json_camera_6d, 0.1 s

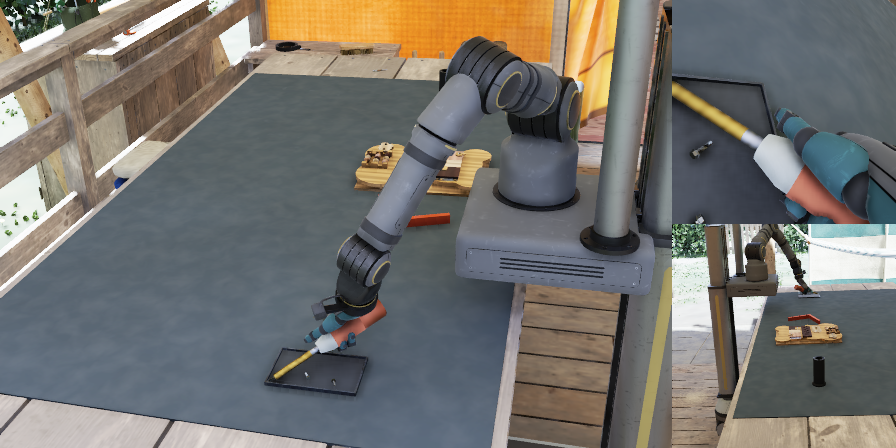R 16 218 1363, 13 97 22, -35 -17 92, 0, tips 58 79 65, 17 26 67, 4 21 56. Base. Camera 831, -4 -89 -46
{"arm": {"position": [0.016, 0.218, 1.363], "rotation": [-0.930, 0.193, -0.314, -0.346, -0.166, 0.923], "gripper": 0.000, "thumb": [0.058, 0.079, 0.065], "index": [0.017, 0.026, 0.067], "middle": [0.004, 0.021, 0.056]}, "base": [0.000, 0.000, 0.000]}

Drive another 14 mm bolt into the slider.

{"arm": {"position": [0.014, 0.217, 1.367], "rotation": [-0.909, 0.219, -0.356, -0.406, -0.265, 0.875], "gripper": 0.000, "thumb": [0.054, 0.080, 0.068], "index": [0.018, 0.025, 0.060], "middle": [0.005, 0.025, 0.051]}, "base": [0.000, 0.000, 0.000]}
